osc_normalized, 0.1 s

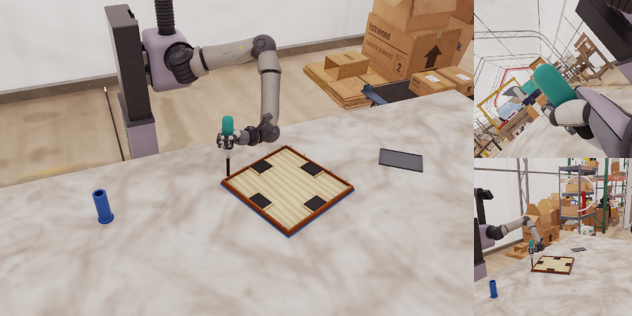R 75 -533 187, -69 -72 10, -71 70 9, 0, tips 30 49 89, 16 28 65, 5 26 63, -7 23 60. Base. Camera -233 -1495 914, 28 74 -61, 94 -35 0

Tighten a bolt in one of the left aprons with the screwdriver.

[-0.003, -0.002, -0.005, 0.000, 0.000, 0.000, 1.00, 0.000, 0.000, 0.000, 0.000, 0.000, 0.000, 0.000, 0.000, 0.000, 0.000, 0.000, 0.000, 0.000, 0.000, 0.000]
